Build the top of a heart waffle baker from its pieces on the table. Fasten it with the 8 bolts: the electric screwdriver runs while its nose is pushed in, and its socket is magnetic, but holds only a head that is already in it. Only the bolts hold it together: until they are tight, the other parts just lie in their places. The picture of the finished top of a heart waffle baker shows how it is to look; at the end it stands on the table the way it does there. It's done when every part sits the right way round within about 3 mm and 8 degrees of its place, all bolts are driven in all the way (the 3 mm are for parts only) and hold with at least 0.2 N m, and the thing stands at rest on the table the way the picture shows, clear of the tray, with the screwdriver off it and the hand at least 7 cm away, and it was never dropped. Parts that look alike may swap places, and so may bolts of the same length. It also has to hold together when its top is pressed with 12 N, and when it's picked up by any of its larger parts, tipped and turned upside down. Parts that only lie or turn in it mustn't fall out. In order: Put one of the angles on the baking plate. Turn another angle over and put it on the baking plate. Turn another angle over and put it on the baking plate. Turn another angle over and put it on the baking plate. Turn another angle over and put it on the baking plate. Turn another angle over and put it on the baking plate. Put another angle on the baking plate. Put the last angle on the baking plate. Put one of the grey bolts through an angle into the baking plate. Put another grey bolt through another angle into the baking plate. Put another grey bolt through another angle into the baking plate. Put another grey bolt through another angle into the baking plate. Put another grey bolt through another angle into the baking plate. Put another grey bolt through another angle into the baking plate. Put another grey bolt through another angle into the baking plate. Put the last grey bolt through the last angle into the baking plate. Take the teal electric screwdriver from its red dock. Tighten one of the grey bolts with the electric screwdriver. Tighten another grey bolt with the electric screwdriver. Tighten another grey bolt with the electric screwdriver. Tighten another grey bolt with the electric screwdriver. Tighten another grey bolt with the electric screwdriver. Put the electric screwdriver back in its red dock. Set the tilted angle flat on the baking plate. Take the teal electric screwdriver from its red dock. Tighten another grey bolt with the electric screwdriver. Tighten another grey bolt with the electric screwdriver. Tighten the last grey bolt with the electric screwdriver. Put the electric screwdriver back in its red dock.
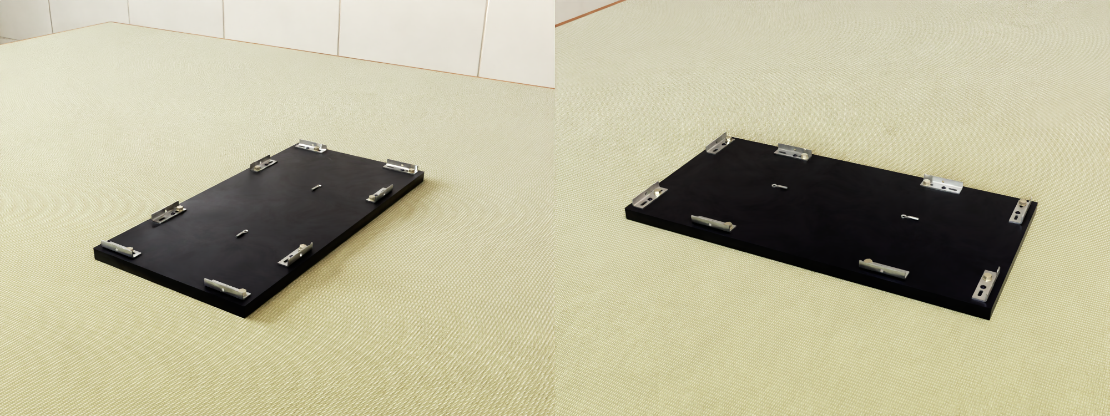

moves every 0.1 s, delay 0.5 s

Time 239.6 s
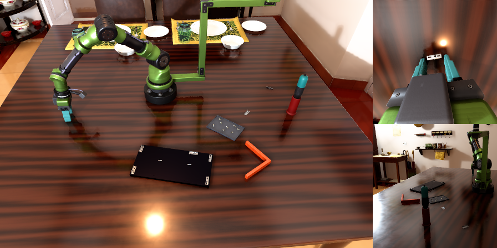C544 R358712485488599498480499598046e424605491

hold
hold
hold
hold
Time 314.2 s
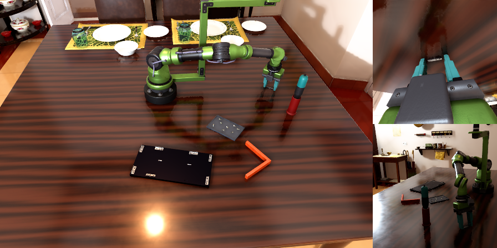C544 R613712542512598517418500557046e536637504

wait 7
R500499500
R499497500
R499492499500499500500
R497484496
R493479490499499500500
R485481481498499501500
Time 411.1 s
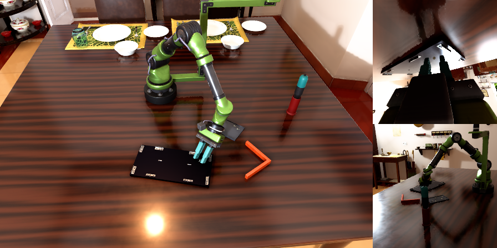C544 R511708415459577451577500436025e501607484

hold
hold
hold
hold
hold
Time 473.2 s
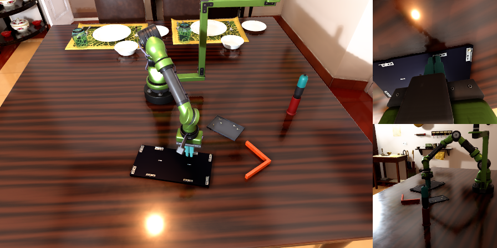C544 R502708424501600508598500482006e467606472

hold
hold
hold
Re494502498
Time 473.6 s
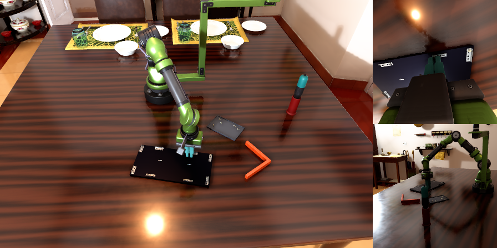C544 R502709424501600509598500483006e467606472

R500501500
hold
R500502500
R500502500
R500503500
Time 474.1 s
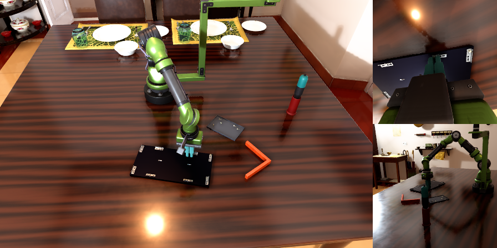C544 R502709424501600508598500483006e467606472

hold
hold
hold
hold
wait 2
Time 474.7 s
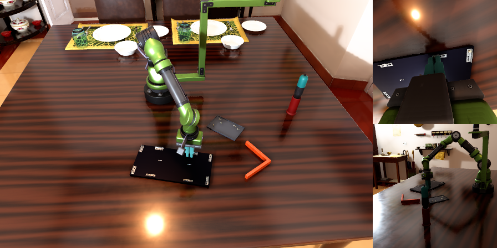C544 R502709424501600508598500483006e466607471

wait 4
R500502500500500500504
hold
hold
R500500501
R500499501500500500540
R500496500500500500540
R500496500500500500536
R500497500
hold
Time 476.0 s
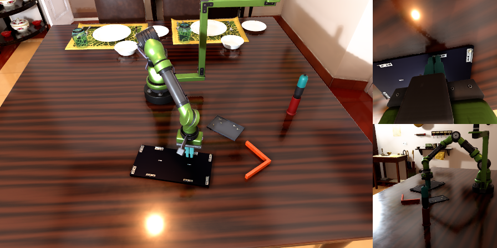C544 R502710424501600509598500483009e466607471

hold
hold
hold
hold
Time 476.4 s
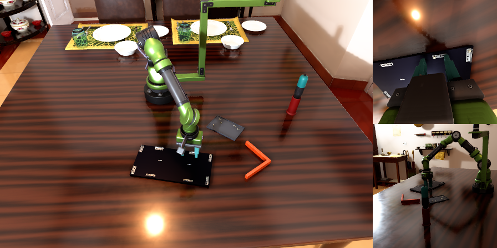C544 R502709424501600509598500483053e466606472

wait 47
R500499500
R500496500
R500492500499501500495
R502488500499503500500
R505487503498507501500
R511491508495515501500
R515496512493522502495
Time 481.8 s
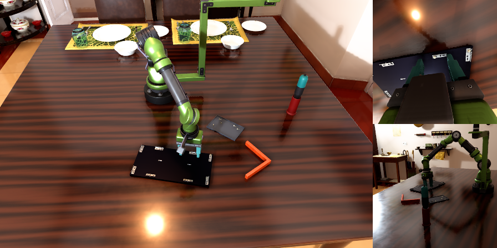C544 R502708424501600509598500483061e465606472

R517499515492528504500
R518501518491533506495
R518501519491534507500
R517500520492534508495
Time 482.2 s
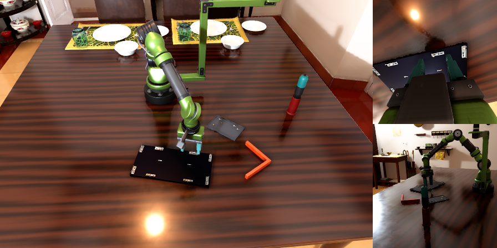C544 R504703425501600505597500474056e466603475

R516499522494535509500
R516499523495535510495
R516499523496534511500
R516499525497534511495
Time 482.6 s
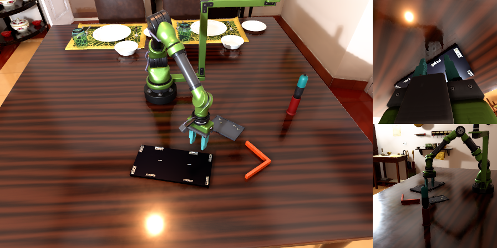C544 R511703431496600494580500440046e475597482

R517499526499534511500
R517499527501534511495
R518499528502534511500
R518499529503534511500
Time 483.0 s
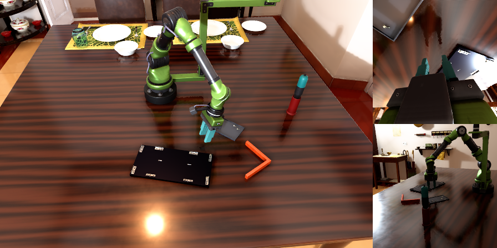C544 R518702441478597491538500408036e488597488

R518499530505534511500
R518499530506533509500
R516499528507531508500
R514501524507527506500
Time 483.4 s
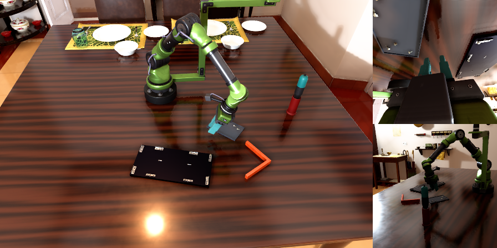C544 R527702454459591508480500402026e501602489

R510507518505520504500
R506511511503513503500
R503510504502506501500
R501507500
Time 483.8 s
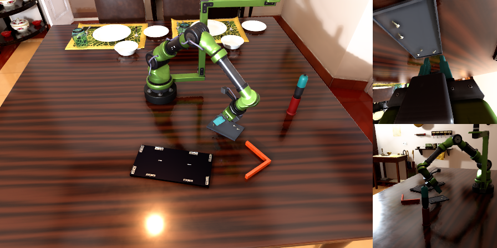C544 R534701466456583533439499421026e509610487

R500503500
hold
hold
hold
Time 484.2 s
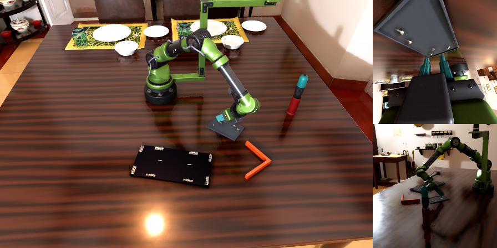C544 R539704474464577553416499445026e511614484

hold
hold
hold
hold
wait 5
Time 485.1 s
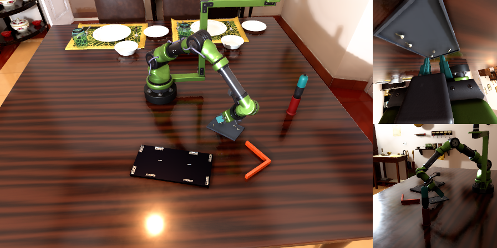C544 R539706474465577554416500445026e511615483

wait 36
R500500500500500500495
R500501500
R500502500
R500503500500499500500
R500504499500499500495
R500504500
R500504500
R500503500
R500503500
R500503500
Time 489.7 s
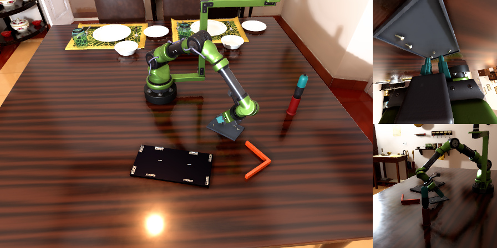C544 R539706474464577553417500445021e511616483

R500502500500500500503
R500502500
R500502500
R500502500500500500496
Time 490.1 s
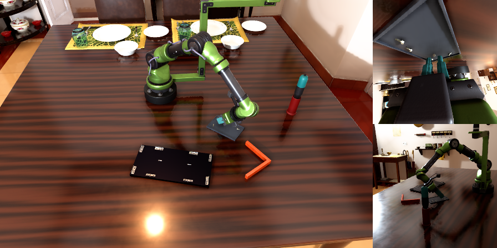C544 R539708474464577553417500444016e512617483

R500502500
R500502500
R500503500
R499503500500500500505
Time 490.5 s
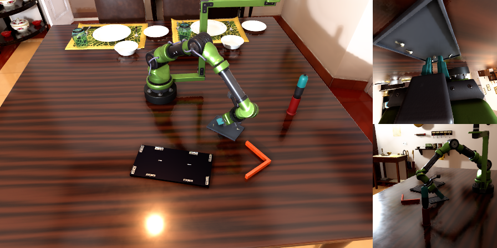C544 R539709474464577553417500445019e512617482

R499504499
R499503499
hold
hold
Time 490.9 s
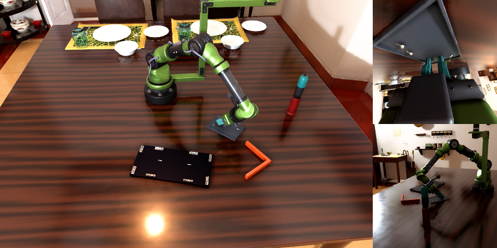C544 R539710474464577554417500445014e512618482

hold
R499502499
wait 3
Re495500495
hold
R498502499
R498501499
hold
R499500499499500500496
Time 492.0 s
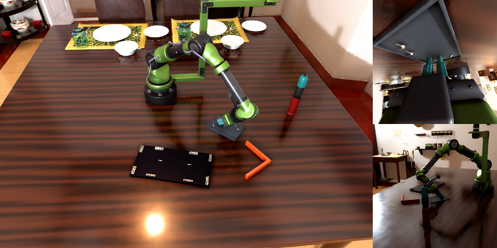C544 R539710474464576554417500445013e512618482

hold
R499501500
hold
R499501500500500500497
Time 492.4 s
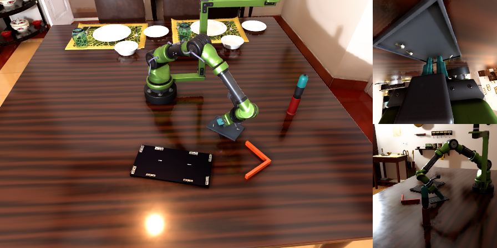C544 R539710474464576554417500445013e511618481

hold
hold
hold
hold
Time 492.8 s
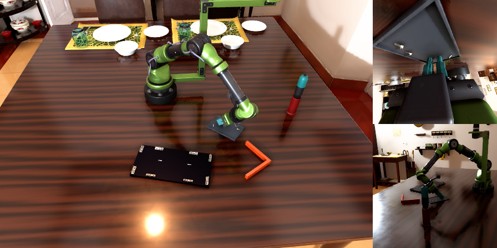C544 R538710474464577553417500445009e511618481

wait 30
R500499500
R500496500
R499490500500501500500
R496482498500504500500
R489480494500511500500
R481484490500520500500
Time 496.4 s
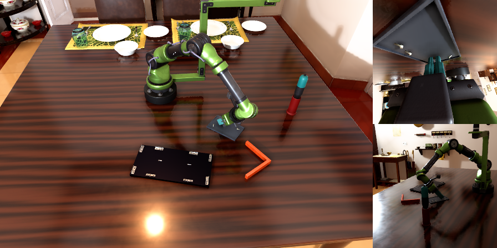C544 R538710474465577553417500445006e511618481

R474490486501527500500
R470496482501533500500
R467500480500536501500
R465500479500536501500
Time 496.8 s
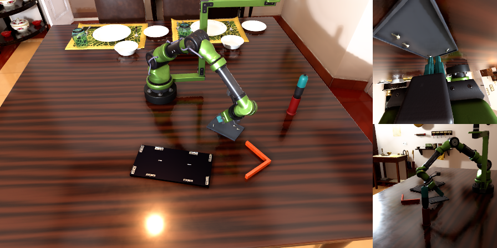C544 R537704473467577555414500449006e509615482

R464499479500536500500
R465499478500537500500
R466499477500537500500
R466500476500536500500
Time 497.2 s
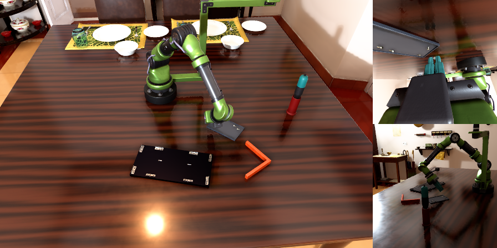C544 R527701467490577563401500484006e497608480

R465501474500536500500
R464501474500536500500
R464501474500536500500
R463501473500536500500
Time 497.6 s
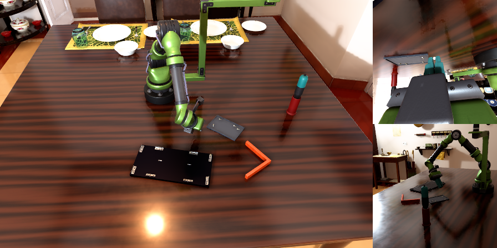C544 R509701457530577557412499547006e483602478

R462501472499536501500
R462500472499536501500
R462501473500535500500
R463502475500533500500
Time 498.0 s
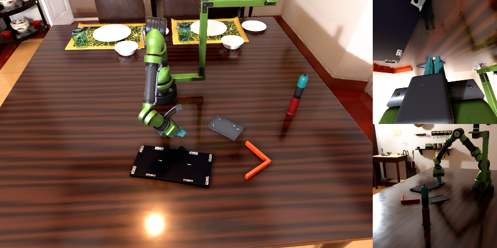C544 R495701447553577536445499583006e472600479

R469507481500528500500
R478514488500519500500
R487515493500511500500
R495510497
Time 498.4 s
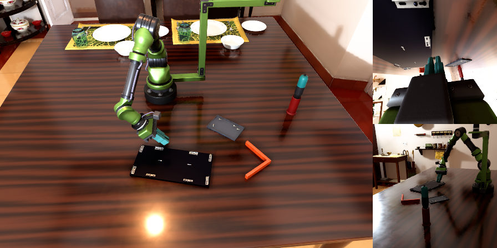C544 R476701433564577497505500600006e465599480

R500506499
hold
hold
hold
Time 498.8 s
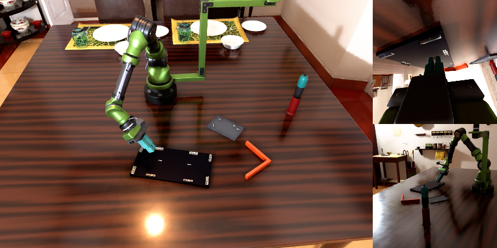C544 R464706426559577475540499592006e461600478

hold
hold
R499500500
R499501500
R499502500
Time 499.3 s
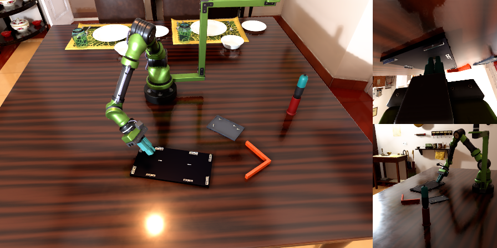C544 R464708425558577473542499591006e461602476

hold
R500501501
R500502501
hold
R500500500
hold
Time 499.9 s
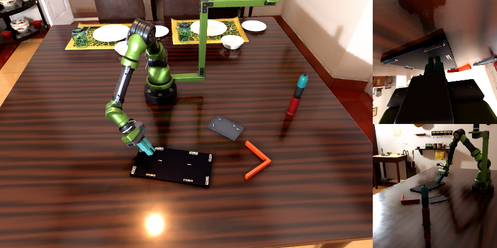C544 R463708425558577474542500591006e461602476

hold
hold
hold
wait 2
R500500500500500500519
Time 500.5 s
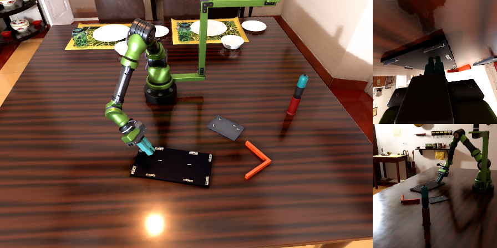C544 R463708425558577473542500591006e460602476

hold
hold
hold
hold
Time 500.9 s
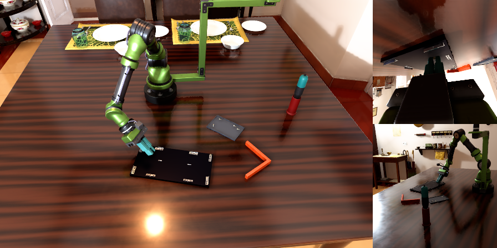C544 R463708425558577474542500591006e460602476

R500500500
hold
hold
hold
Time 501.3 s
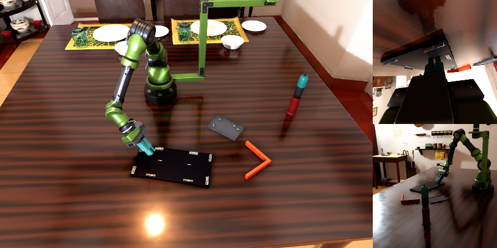C544 R463708425558577474542500591011e460602476

hold
hold
hold
hold
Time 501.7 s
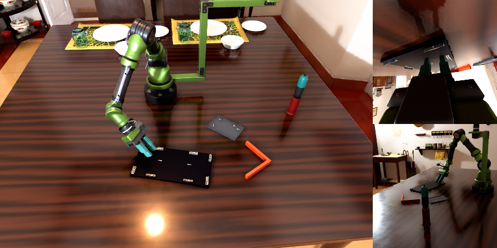C544 R463708425558577473542500591025e460602476

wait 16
R500499500
R500497500
R500494500499501499500
R501490500498501498500
R501490500497501494500
R501493500494503487500
R500495500491505481500
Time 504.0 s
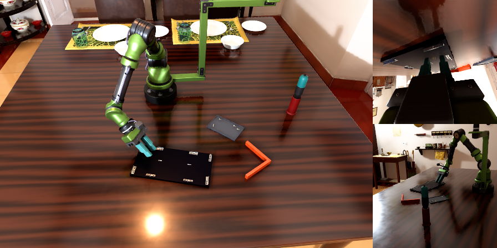C544 R463708425558577474542500591025e460602476

R500494501489505478500
R499494500488505479500
R499497500490504484500
R499500500493503489500
